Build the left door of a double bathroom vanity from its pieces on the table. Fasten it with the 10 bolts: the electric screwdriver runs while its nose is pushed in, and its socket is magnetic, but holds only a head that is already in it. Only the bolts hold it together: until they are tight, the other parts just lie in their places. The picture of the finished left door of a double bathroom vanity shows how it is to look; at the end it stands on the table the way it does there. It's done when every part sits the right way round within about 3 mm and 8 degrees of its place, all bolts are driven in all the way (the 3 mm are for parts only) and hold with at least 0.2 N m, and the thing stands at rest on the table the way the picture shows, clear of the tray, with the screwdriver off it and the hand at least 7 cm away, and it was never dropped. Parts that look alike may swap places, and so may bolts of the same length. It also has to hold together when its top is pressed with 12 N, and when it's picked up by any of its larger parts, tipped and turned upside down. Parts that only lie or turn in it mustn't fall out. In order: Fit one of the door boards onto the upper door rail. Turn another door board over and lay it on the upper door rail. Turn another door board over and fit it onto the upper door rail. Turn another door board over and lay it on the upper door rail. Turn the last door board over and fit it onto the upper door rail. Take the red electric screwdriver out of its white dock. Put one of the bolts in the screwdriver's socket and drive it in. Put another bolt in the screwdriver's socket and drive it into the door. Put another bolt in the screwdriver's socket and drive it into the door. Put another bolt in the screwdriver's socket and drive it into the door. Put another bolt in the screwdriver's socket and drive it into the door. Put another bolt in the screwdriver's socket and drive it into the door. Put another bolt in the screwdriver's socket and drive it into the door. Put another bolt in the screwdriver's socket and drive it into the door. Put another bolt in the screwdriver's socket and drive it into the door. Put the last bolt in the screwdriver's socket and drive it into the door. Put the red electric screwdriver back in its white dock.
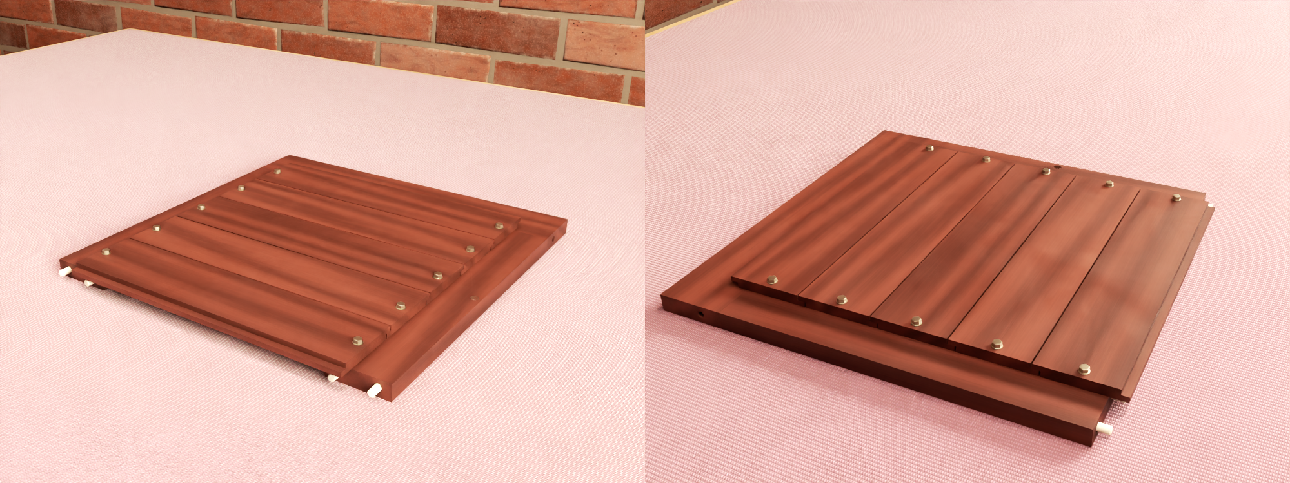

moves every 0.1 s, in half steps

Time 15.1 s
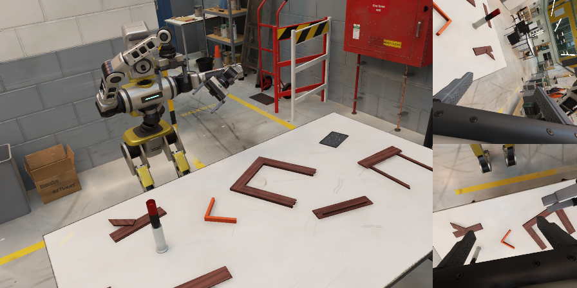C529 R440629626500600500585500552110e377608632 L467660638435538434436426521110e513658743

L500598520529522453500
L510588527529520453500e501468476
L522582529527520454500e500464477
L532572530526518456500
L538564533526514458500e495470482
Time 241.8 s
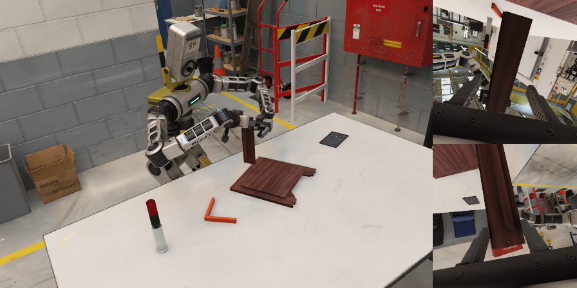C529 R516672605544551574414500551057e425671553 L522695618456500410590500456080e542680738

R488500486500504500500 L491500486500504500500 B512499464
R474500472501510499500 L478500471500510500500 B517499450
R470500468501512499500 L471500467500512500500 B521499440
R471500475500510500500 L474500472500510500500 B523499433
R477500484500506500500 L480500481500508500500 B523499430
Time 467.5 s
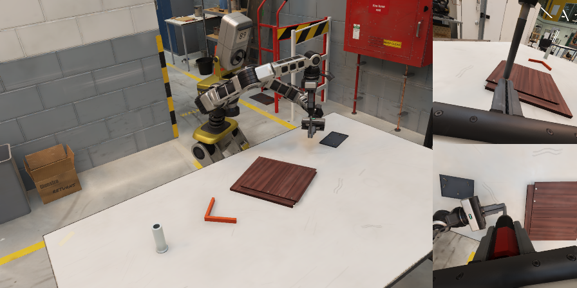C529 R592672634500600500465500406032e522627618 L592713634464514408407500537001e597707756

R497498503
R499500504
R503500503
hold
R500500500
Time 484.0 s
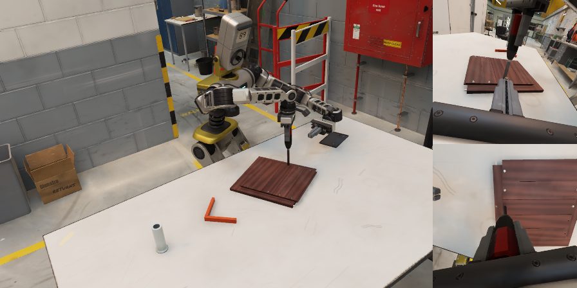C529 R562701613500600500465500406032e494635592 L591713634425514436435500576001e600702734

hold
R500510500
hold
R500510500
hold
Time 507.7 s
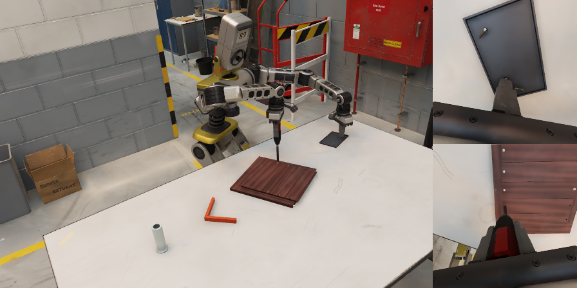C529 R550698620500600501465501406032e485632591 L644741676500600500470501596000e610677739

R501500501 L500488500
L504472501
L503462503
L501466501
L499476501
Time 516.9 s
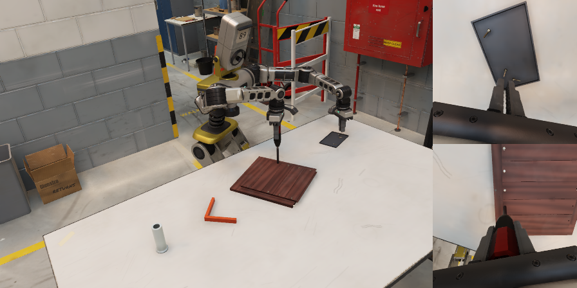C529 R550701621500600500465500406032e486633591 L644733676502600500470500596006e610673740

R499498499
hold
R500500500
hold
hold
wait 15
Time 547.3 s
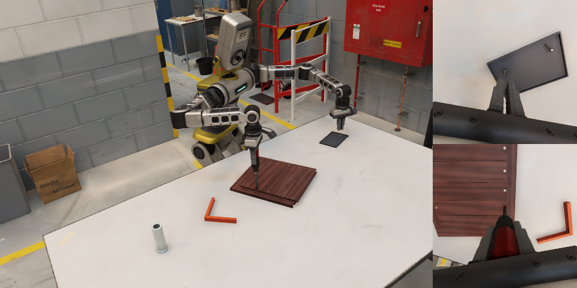C529 R519702573500600500465500406032e449650586 L643733680499600503402500482006e611670743

hold
hold
R501504499
R501498499
R500496500
hold
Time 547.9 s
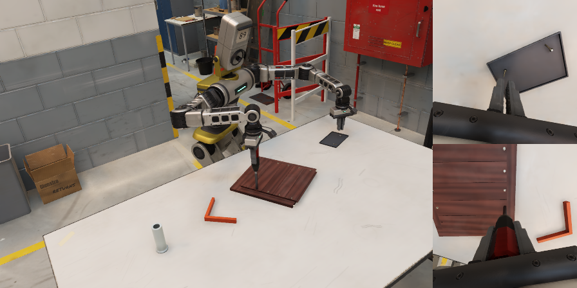C529 R520701573500600500465500406032e449650586 L643733680499600503402500482006e611670743

hold
hold
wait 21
L500502500
R501502499500494500500 L500510500
R501500499500490500500 L500522503
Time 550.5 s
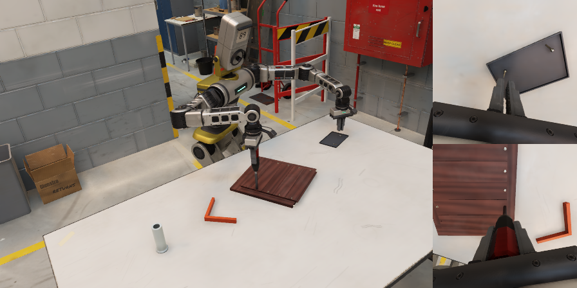C529 R520701573500600500468500405032e449650586 L643734680500600503402500482006e611670743

R500496500 L500532503
R500492500 L501534501500498500500
R500490500 L500526500
R500488500 L500516500
L501512501
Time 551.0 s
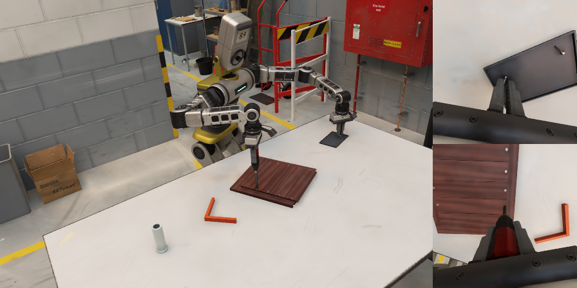C529 R519700573500600500469500405032e449650586 L643741681499600503402500481006e610673742

L501512501
L499508501
L499504501
hold
L499502501500500500494
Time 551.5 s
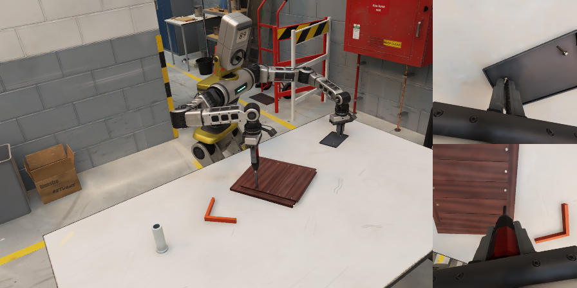C529 R519700573500600500469500405032e449650586 L643742681500600503402500481005e610674742

hold
hold
L501502501
hold
hold
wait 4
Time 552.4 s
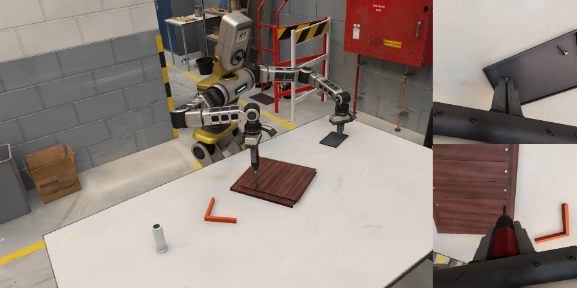C529 R519700573500600500469500405032e449650586 L643742681500600503402500481001e610674742

R500494500
R500486500 L501496501
R507476504 L499488499499502501500
R516464512 L493474493494504503500
R527456523 L483464483487508507500
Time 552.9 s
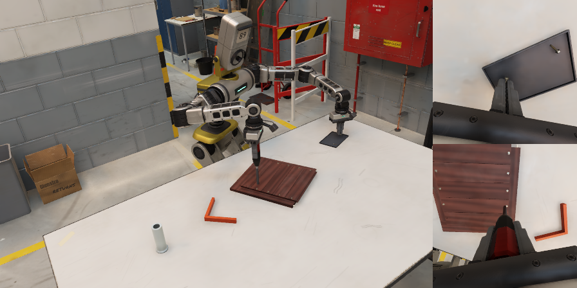C529 R522694574500600500469500405032e450648586 L642739680498600500401498483001e610673743

R543452539 L470458471478514512500
R558452550500502500500e551456502 L455456457466520518500
R568456559 L439458445457524522500
R572460563 L431460436451528525500
R572460563500502500500 L431462436447530524500
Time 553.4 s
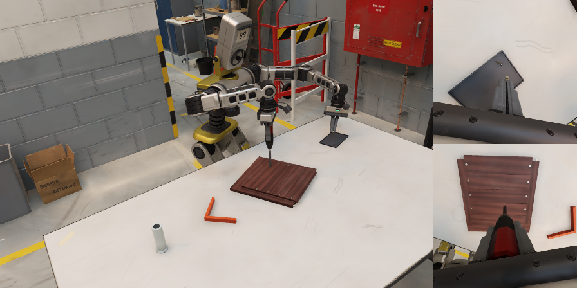C529 R539682589500600500468500405032e465637587 L627727666476591467403478510001e610674749

R574458562e573456520 L432466438444528521500
R574458565501502499500 L431468436442524517500
R575458566 L429468435441522515500
R576458568500502500500 L432470435439522514500
R574458565 L434474436438518513500
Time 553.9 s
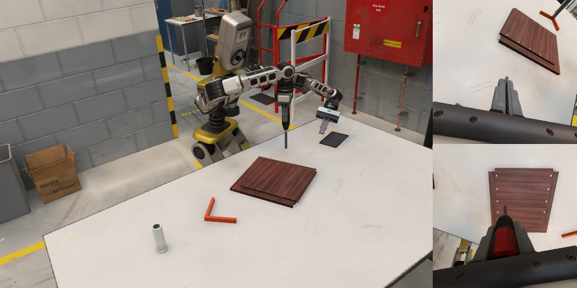C529 R560671607499600500466500406032e487627594 L608719648452557433413479544001e608686752

R565464557499502499500e565472542 L432478438438514510500
R549472544 L435480443441512507500
R533480529501502499500 L444484452446510507500
R519488515 L457488461459506505500
R507494507 L473494474472504503500
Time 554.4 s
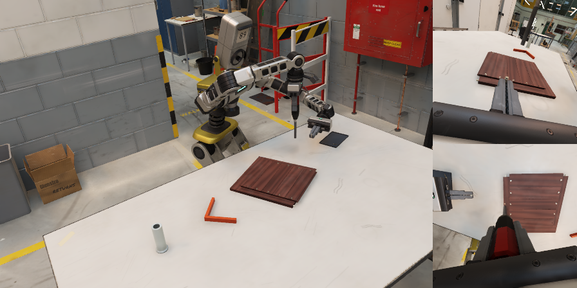C529 R570666616500600501465501406032e500623602 L593714635443518420419497558001e600703748

L484496488484502502500
hold
hold
L500500500
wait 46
R504498504
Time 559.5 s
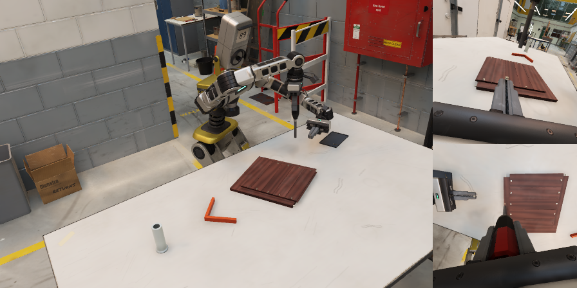C529 R570666616500600501465501406032e500623602 L592714634442514420419500558001e598706746

R512498511
R525498524
R542498540
R555502550
R561504552
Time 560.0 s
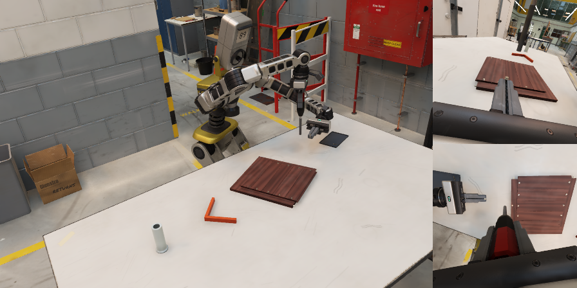C529 R579666624500600501465501406032e509623608 L592714634442514420419500558001e598706746

R558508550
R549512544
R536514535
R525514524
R513512512
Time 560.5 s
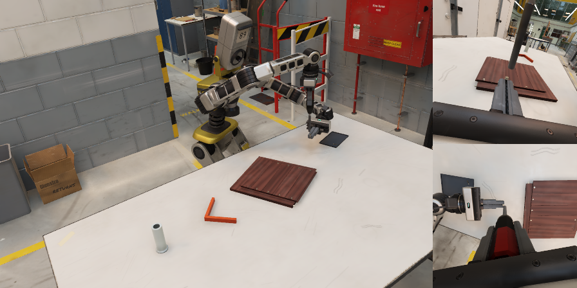C529 R591670634500600501465500406032e522626618 L592714634442514420419500558001e598706746

R507510504
R501504501
R500500500
hold
hold
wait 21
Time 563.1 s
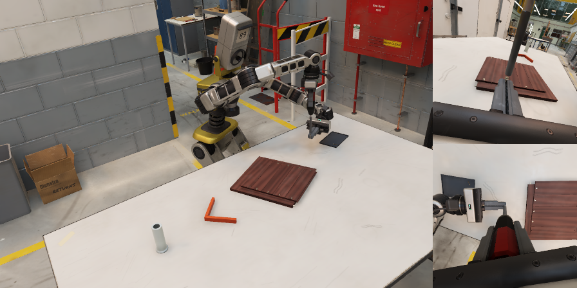C529 R592671635500600501465501406032e522627618 L592714634442514420419500558001e598706746

R500502500
R500506497
R498506496
R496502499
R497500503
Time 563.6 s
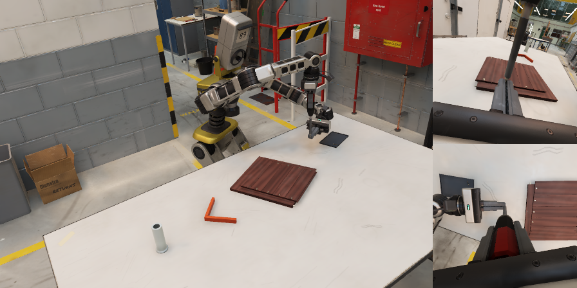C529 R592673635500600501465501406032e522627617 L592714634442514420419500558001e598706746

hold
R501498501
R503498500
R503500500
R500502500
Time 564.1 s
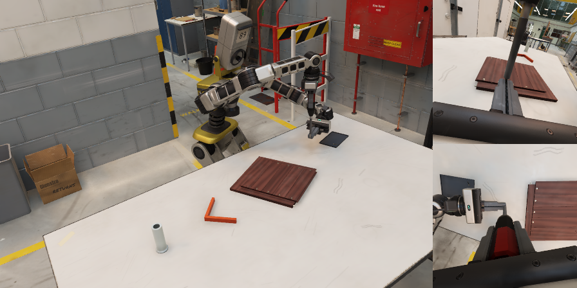C529 R592673635500600501465501406032e522627618 L592714634442514420419500558001e598706746

R497504500
R497506500
R499510499 L500496500497500500500
R500512500
R500514500
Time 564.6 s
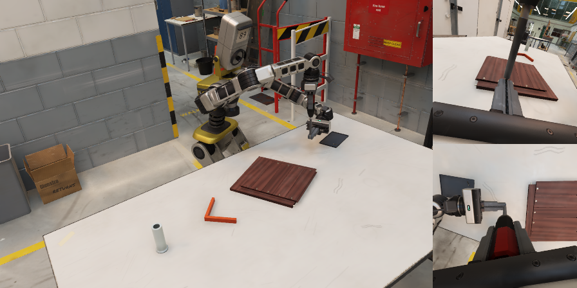C529 R592675635501600501465501406032e522628617 L592715634442514420419500558001e598706746

R500514500
R500512503
hold
hold
R500504500
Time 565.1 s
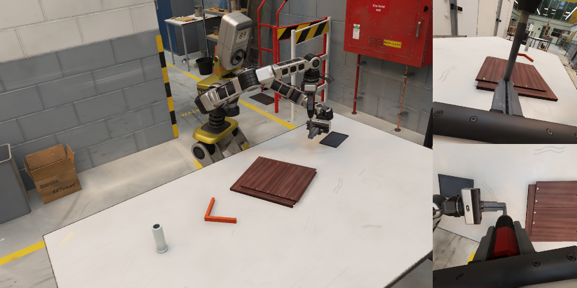C529 R592675635500600500465500406032e522628617 L592714634442514420419500559001e598706746

R500498500
R500494500
R500494500
hold
hold
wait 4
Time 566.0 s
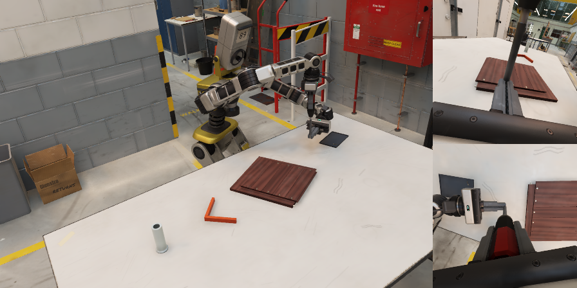C529 R592674635500600500465500406032e522628617 L592714634442513420419500558001e598706746

L500500500500500500514
L500500500500500500510
hold
hold
hold
R497498500 L503500506
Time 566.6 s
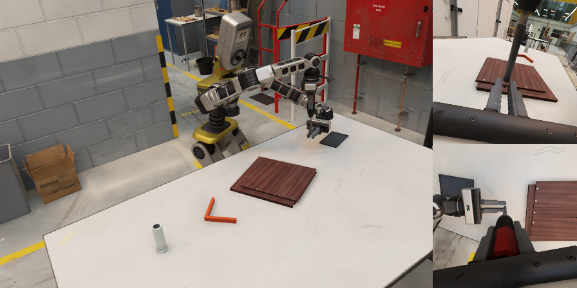C529 R592675635500600501465501406032e522628617 L592714634442513420419500558011e598706746

R490498499e490490496 L506500511501500496500
R473502496 L516500518504502487500
R452508493499500501500 L526504522507506479500
R430518489 L534510525511510463500e526456508
R415524485 L539516526514512450500
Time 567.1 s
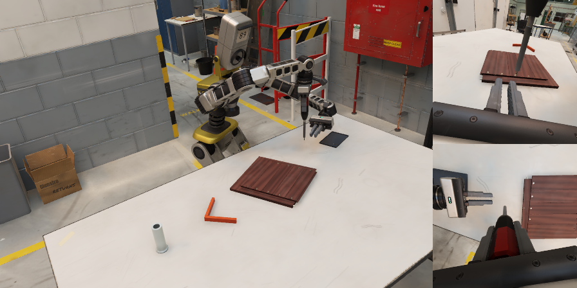C529 R582677633500600500465500406032e514625610 L597715639442527423422511562011e602700748

R406526485 L543518525519514443500
R404530488 L544522526520518442500
R401530485 L546524524521524440500
R399528484e414504459 L546524524523528442500
R403526485 L546524524523530444500
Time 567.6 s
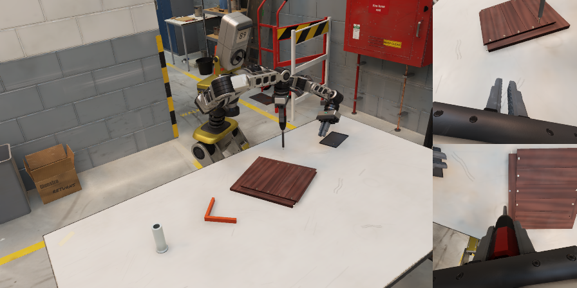C529 R556686629501600500465500406032e491626596 L610721646456568442450535579011e608687745

R413526489 L549528527526532447500
R435528490 L549528527529536450500
R455528493 L547528526530538454500
R476524496 L549528530533540457500
R490520499 L547526531533540460488
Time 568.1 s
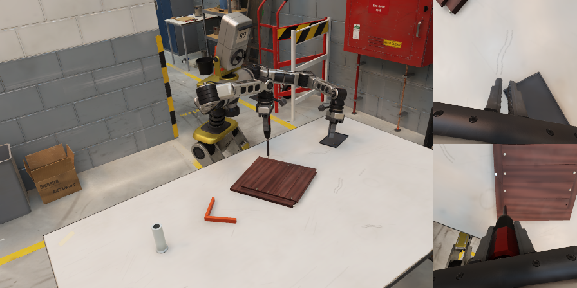C529 R540694627500600500465500406032e478630591 L623729653480595476497524597011e609678734

R497514500 L543524527530536465500
R499508501 L536520520526530473500
R500502500 L524512515519522480500
L514506508511514488500
L507502504
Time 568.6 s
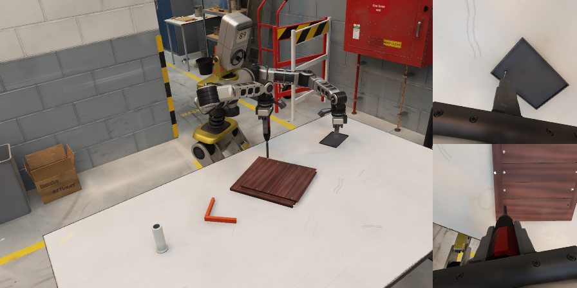C529 R539696627500600500465500406032e478631590 L631733659499600499525501597000e608674727

L503500500501500499500
L500500500
hold
hold
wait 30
R500502500 L500508500
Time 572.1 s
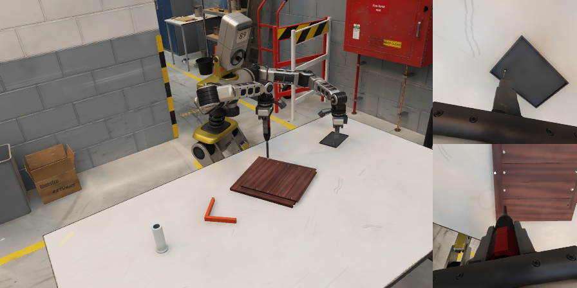C529 R539696627500600500465500406032e478631590 L632733659500600500525500597000e608674727

R501508499 L499516499
R499508501 L499524499
R496504504 L499528499500498500500
R500500503 L499524501
R503500500 L501516501
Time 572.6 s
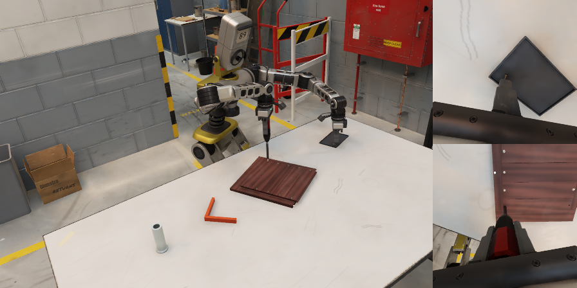C529 R539698628500600500465500406032e478631590 L631739658500600500524500597000e607677726

R501500499 L501512501
R497500497 L500512500
R497498500 L497508500
R500498503 L497504500
L497502500
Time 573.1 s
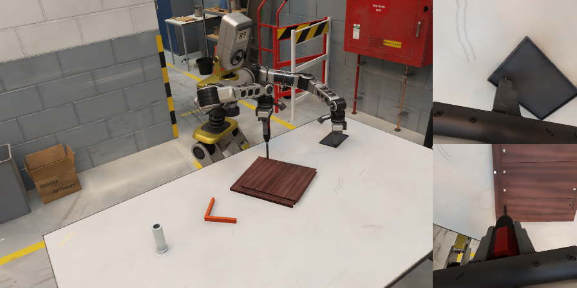C529 R539698628500600500465500406032e478632590 L631741658500600500524500597000e607678726

R501498499 L494504500
R500498497 L490504502
R497500500 L487502505
R500500503 L490502504
R504498501 L492502503
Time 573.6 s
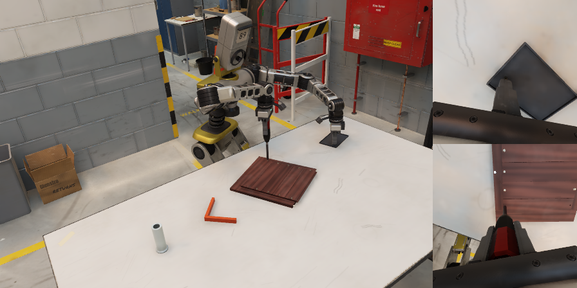C529 R539698628500600500465500406032e478632590 L629741659500600500524500597000e608678728

R503498500 L496498502
R497498497 L500494500
R496500499 L501478499
R499500501 L500464497
Re504492504 L500464500
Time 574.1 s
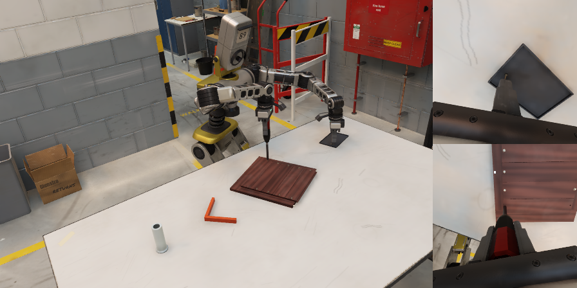C529 R539698628500600500465500406032e478632590 L629737659500600500524500597000e608676728

R501500501 L500472500
L500484500
L500494500
hold
hold
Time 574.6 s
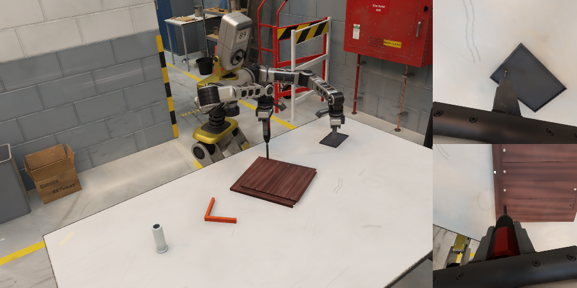C529 R539699628500600500465500406032e479631590 L629733659500600500524500597000e608674728

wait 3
L500500500500500500514
L500500500500500500508
R500502500
R500502497
R500502497 L501500501500500497500
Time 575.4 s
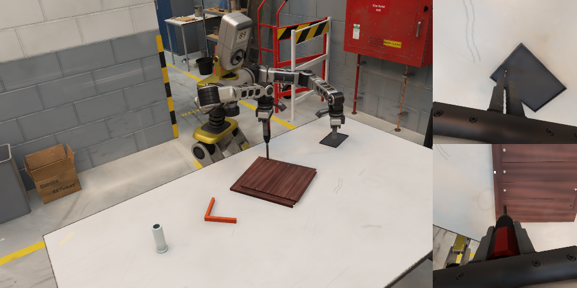C529 R539699628500600500465500406032e479631590 L629733659500600500524500597006e608674728

R499500499
R497500500 L501500501500500497500
R499500501 L501500499
R502498504 L501500499499500499500
R503498503
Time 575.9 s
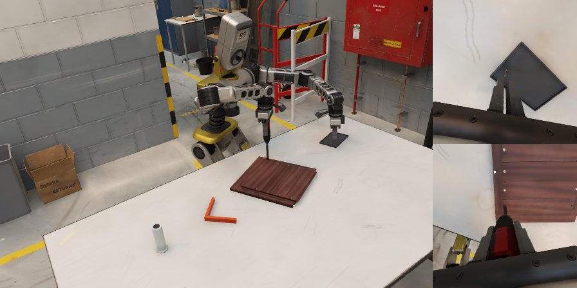C529 R539700628500600500465500406032e479631590 L629733659502600499524500597006e608674729

R504498498
R501498496
R498498496
R496498499
R496498502
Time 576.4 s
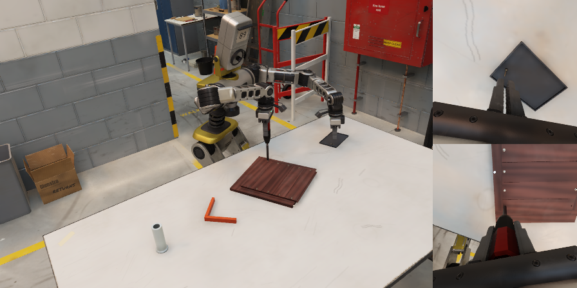C529 R539700627500600501465501406032e478632590 L629733659502600499524500597006e608674729

R497498503
R502498504
R504498501499500501500
R504500498
R501500496
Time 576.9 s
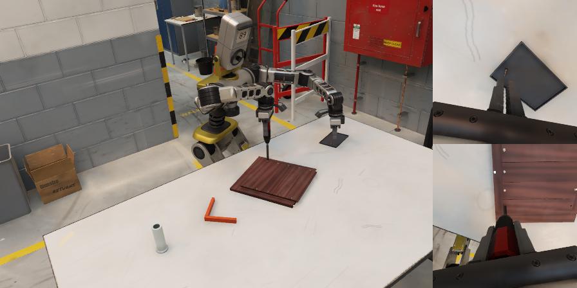C529 R539700628500600500465500406032e479632590 L629733659502600499524500597006e608674729

R498500496
hold
R499502501
R499504501
hold
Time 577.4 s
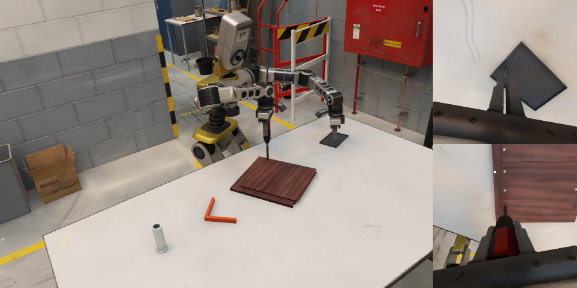C529 R539700628500600500465500406032e479632590 L629733659502600499524500597006e608674729

hold
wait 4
R500508500
R500514500
R500514500
L500500500
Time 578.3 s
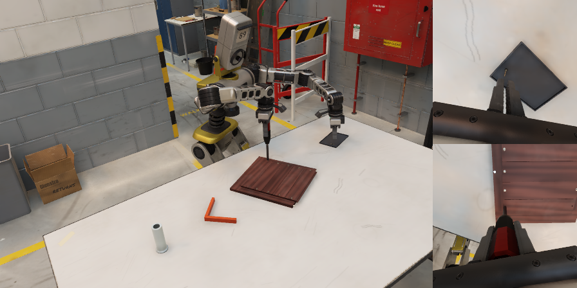C529 R539701628500600500465500406032e479632590 L629733659502600499524500597006e608674729

hold
R500510497
hold
R499510499
hold
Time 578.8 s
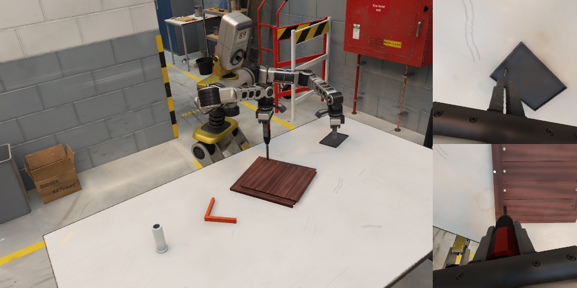C529 R539701628500600500465500406032e479632590 L629733659502600499524500597006e608674729

R499510499
hold
R499510499
hold
hold
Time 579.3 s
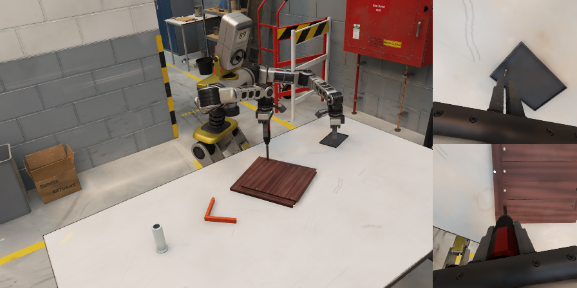C529 R539701628500600500465500406032e479632590 L629733659502600499524500597006e608674729

hold
R499510499
hold
R499512499
hold
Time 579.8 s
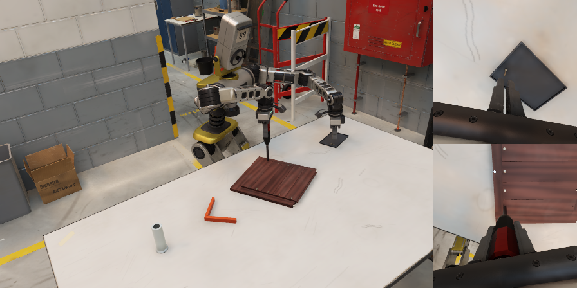C529 R539701628500600500465500406032e479632590 L629733659502600499524500597006e608674729

hold
hold
hold
hold
hold
